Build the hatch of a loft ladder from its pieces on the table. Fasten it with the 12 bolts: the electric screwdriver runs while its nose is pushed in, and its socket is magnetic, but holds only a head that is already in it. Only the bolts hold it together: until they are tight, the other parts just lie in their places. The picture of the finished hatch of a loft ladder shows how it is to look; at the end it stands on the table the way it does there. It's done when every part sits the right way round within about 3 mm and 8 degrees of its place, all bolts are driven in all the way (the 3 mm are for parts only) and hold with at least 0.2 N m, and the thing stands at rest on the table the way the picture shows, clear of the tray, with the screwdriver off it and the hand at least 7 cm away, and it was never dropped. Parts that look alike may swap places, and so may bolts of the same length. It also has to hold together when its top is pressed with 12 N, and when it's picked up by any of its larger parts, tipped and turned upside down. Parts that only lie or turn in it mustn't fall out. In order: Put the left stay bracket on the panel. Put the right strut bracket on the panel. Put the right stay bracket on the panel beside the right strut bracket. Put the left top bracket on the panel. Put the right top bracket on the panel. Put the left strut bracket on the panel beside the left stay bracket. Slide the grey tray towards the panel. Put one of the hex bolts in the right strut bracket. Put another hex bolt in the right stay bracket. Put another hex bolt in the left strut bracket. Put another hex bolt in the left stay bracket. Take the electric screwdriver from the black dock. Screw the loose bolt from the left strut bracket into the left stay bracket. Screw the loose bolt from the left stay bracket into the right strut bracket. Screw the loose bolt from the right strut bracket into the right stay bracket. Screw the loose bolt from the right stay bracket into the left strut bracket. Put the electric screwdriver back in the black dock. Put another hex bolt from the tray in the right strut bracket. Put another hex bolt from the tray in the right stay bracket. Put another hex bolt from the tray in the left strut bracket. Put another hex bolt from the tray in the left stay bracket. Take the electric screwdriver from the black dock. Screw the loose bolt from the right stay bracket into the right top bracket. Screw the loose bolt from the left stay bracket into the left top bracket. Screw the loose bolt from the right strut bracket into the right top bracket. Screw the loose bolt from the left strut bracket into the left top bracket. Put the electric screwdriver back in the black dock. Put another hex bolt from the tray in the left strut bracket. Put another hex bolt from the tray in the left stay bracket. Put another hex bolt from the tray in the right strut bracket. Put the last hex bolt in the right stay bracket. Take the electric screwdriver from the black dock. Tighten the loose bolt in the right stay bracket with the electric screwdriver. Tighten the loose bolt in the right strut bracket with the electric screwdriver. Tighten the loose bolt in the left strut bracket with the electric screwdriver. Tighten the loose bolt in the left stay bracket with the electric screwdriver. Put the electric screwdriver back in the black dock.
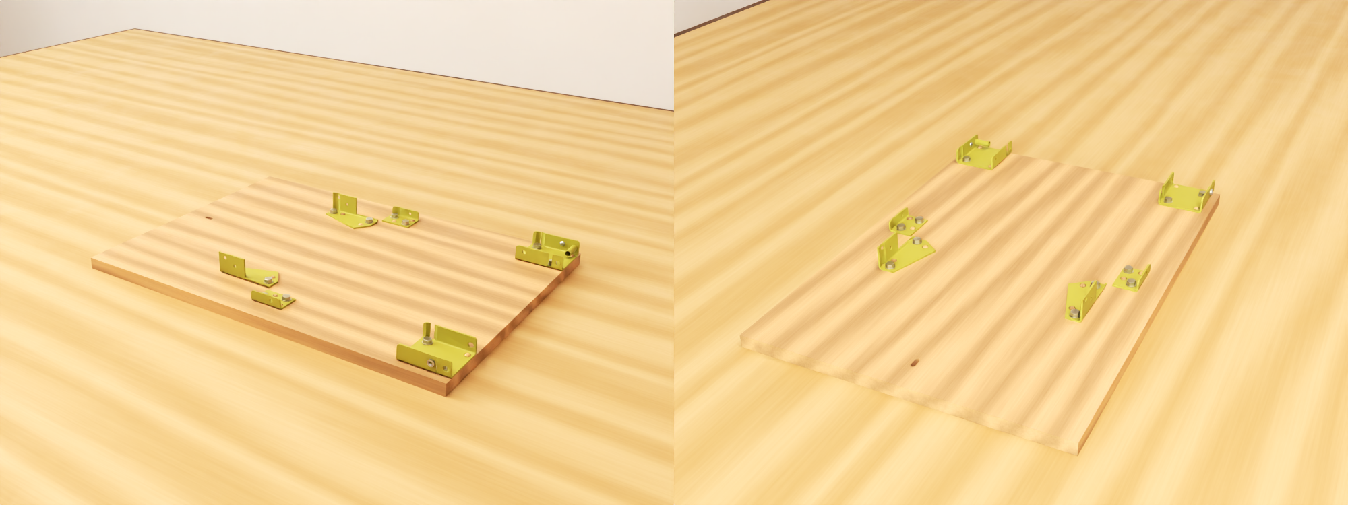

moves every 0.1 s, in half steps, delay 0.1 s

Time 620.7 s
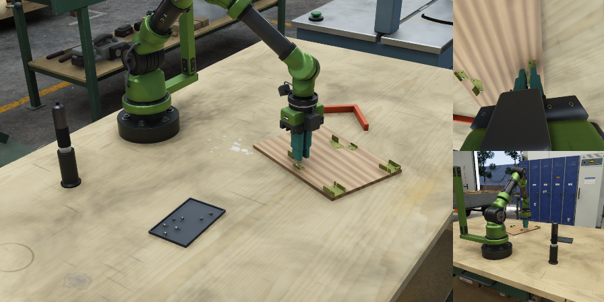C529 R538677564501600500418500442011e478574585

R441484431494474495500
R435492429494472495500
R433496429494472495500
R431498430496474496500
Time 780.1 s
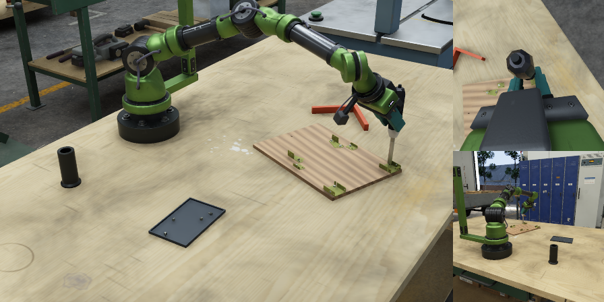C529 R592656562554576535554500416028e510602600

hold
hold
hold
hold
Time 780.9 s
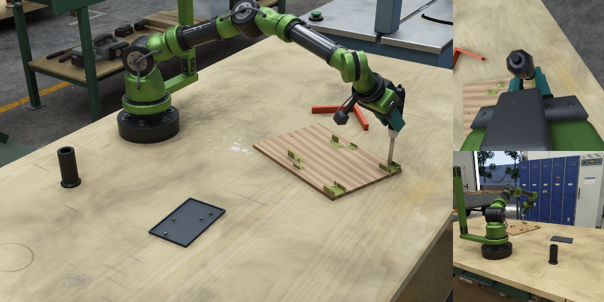C529 R592656562554576535554500416028e510602600

hold
hold
hold
hold
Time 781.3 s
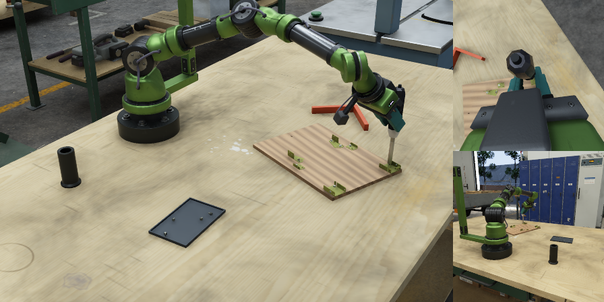C529 R592656562554576535554500416028e510602600

hold
hold
hold
hold
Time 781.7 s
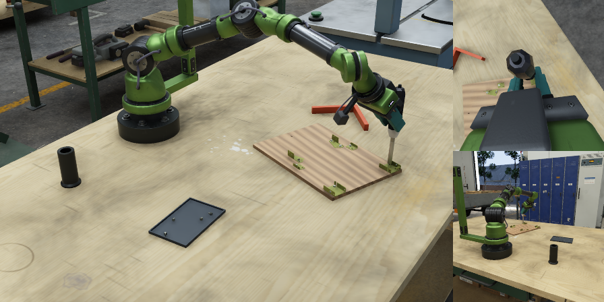C529 R592656562554576535554500416028e510602600

R499500501
hold
R499502501
hold
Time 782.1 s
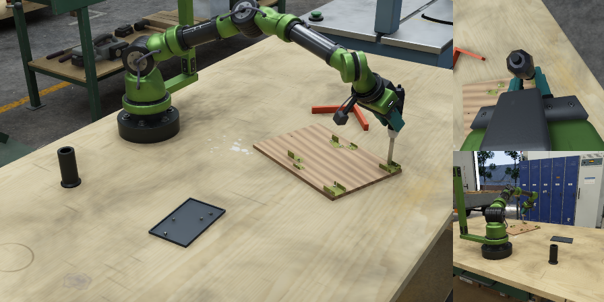C529 R592656563554576535554500416028e510602600

R500504500
R500506500
R500508500
hold
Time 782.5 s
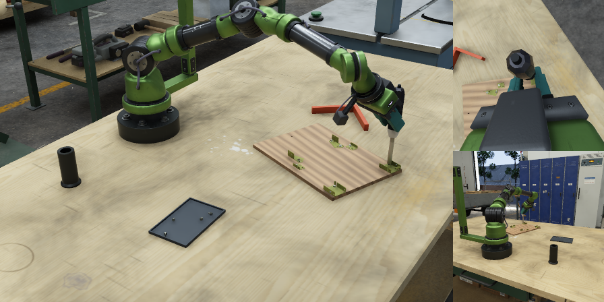C529 R592656563554576535554500416028e510602600

R500508500
hold
R503508500
R503510500
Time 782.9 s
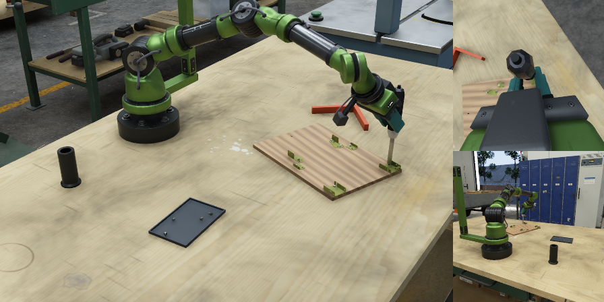C529 R592656563555576535554500416028e510602600

R501510501
hold
hold
R499508501
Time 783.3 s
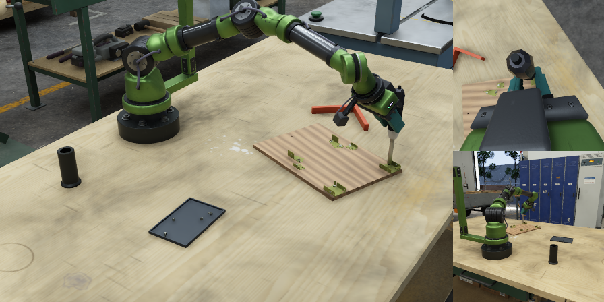C529 R592657563554576535554500416028e510602600

hold
R500510500
R501510499
hold
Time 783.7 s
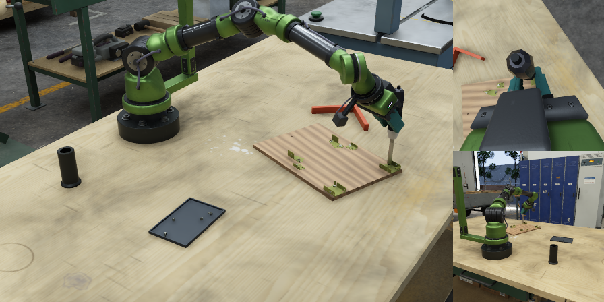C529 R592657563555576535554500416028e510602600

hold
R501510501
hold
hold
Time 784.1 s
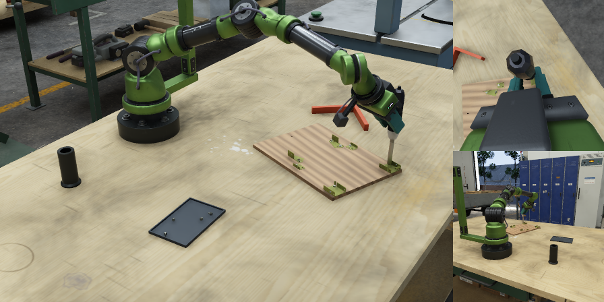C529 R592657563554576535554500416028e510603600

R500508503
R497508503
hold
R500510500
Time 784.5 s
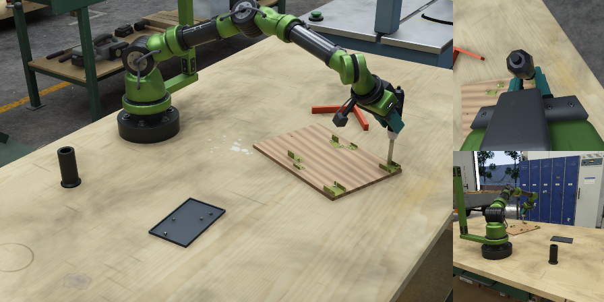C529 R592657563555576535554500416028e510602601

R499510499
R500510497
hold
R500510500
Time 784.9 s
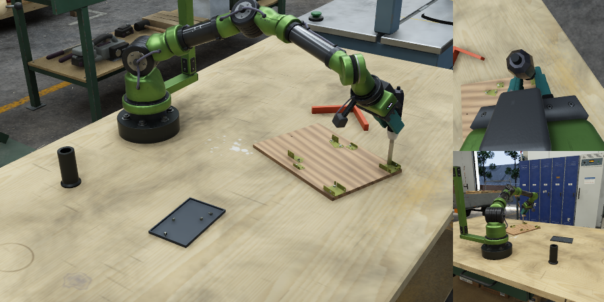C529 R592657563555576535554500416028e510602600

hold
hold
hold
hold
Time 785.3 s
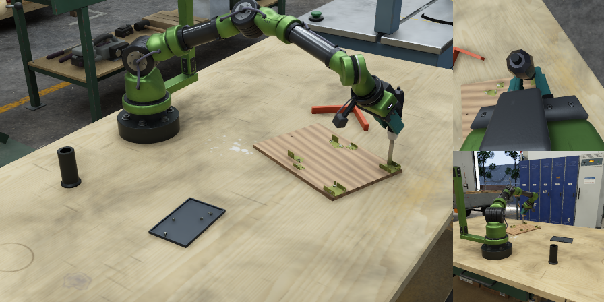C529 R592657563555576535554500416028e510602600

hold
R500510500
hold
hold
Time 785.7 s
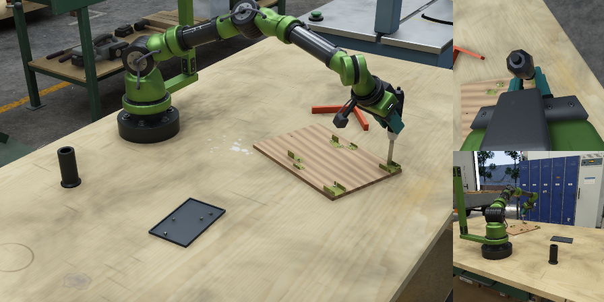C529 R592658563555576536554500416028e510603600

hold
hold
hold
hold
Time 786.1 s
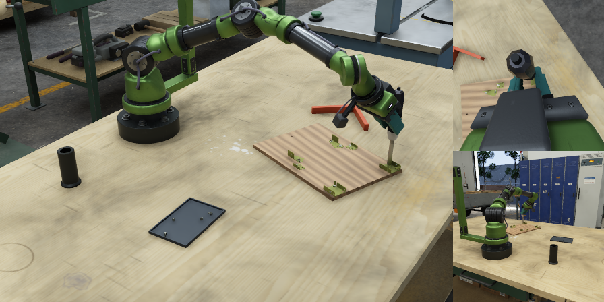C529 R592657563555576535554500416028e510602600

hold
hold
hold
hold
